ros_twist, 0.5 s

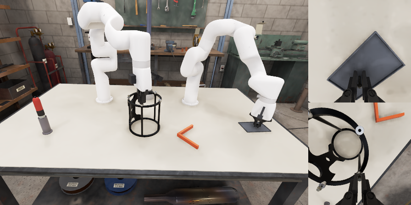R 479 -11 232, 0 0 -100, 87 50 1, 7. L 369 669 31, 0 0 -100, -65 -76 0, 10. Camera 1145 40 559, -89 1 -46, 0 100 3

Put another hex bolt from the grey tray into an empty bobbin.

right_twist: {linear: {x: 0.000, y: 0.000, z: 0.000}, angular: {x: 0.00, y: 0.00, z: 0.00}}
right_gripper: {position: 0.000}
left_twist: {linear: {x: 0.000, y: -0.001, z: -0.007}, angular: {x: 0.00, y: 0.00, z: 0.00}}
left_gripper: {position: 0.005}
